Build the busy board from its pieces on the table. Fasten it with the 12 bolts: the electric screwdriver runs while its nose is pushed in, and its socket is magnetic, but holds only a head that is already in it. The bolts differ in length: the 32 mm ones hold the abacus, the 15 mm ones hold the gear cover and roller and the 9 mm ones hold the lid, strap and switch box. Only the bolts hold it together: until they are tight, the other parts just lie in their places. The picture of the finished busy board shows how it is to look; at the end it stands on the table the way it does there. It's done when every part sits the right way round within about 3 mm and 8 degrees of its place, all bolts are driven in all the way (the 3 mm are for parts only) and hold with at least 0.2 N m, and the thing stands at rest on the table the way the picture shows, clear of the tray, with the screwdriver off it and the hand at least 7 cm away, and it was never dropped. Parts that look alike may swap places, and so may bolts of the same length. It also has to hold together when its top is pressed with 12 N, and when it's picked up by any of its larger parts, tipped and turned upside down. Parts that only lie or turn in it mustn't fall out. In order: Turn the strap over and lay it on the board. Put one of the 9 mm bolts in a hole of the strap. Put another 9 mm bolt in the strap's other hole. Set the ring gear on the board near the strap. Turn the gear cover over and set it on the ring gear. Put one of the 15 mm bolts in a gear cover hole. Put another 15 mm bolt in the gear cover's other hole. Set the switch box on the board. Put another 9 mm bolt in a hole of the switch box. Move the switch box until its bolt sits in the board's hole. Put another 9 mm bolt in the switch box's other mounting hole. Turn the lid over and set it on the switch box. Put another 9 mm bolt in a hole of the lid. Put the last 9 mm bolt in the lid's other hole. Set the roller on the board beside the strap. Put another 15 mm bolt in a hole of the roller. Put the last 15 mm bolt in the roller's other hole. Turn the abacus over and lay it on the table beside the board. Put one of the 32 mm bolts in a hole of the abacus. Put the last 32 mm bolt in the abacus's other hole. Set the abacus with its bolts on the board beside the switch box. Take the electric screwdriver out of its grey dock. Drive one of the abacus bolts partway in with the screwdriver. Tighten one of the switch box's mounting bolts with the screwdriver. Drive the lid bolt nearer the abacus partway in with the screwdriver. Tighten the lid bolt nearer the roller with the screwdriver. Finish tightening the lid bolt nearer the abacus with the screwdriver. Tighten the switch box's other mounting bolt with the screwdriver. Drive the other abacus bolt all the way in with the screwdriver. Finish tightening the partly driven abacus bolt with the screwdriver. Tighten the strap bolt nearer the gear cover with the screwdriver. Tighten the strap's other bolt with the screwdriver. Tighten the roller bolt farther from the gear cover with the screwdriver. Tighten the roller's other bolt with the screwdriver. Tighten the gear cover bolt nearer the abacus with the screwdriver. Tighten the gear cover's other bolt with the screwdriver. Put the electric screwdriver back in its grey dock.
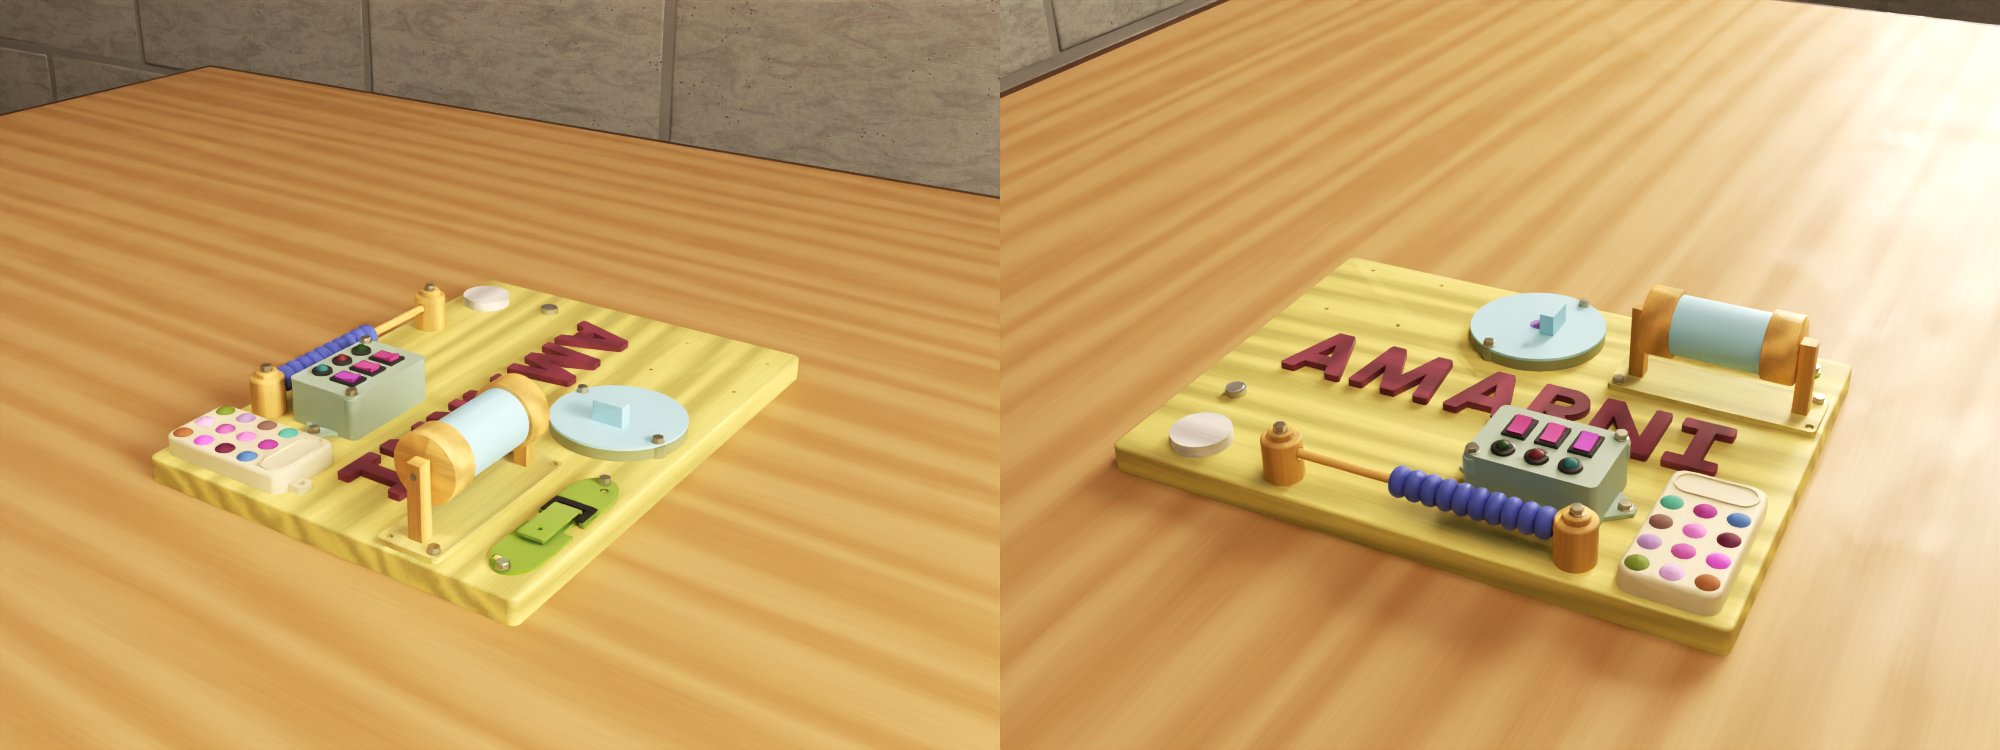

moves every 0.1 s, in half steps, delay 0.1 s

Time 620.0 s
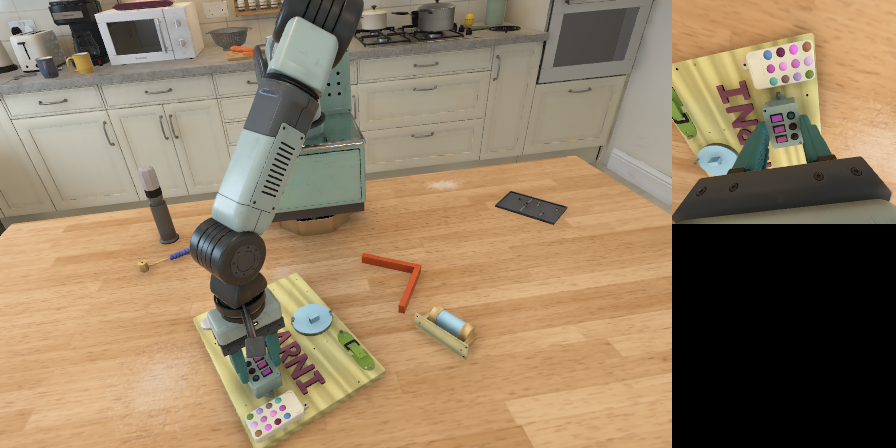C533 R460632358500600501416501446044e492514404

hold
hold
hold
hold
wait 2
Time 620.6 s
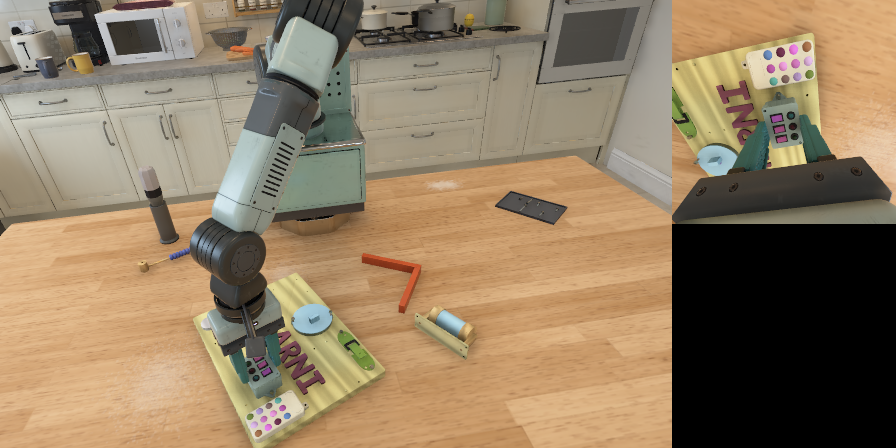C533 R460632358500600501416501446044e492514404

hold
hold
hold
hold
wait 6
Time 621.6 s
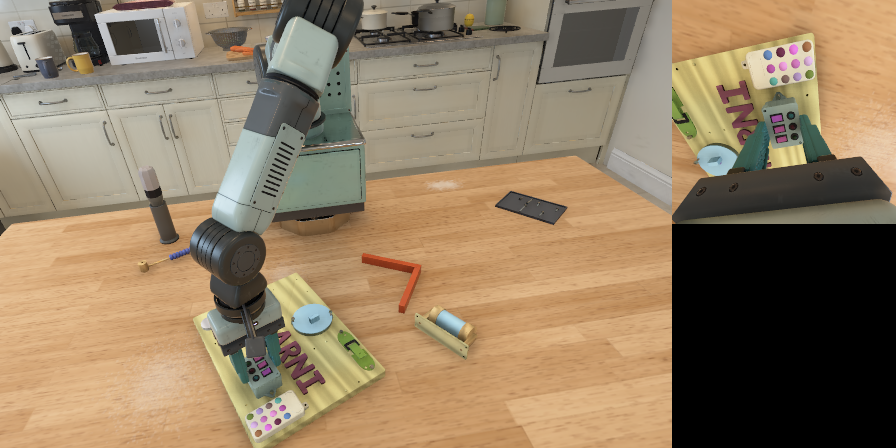C533 R460632358500600501416501446044e492514404

hold
hold
hold
hold
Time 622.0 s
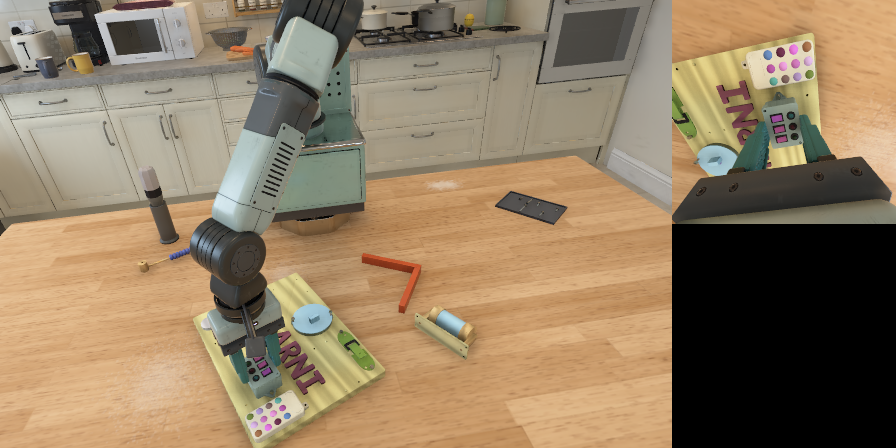C533 R460632358500600501416501446044e492514404

hold
hold
hold
hold
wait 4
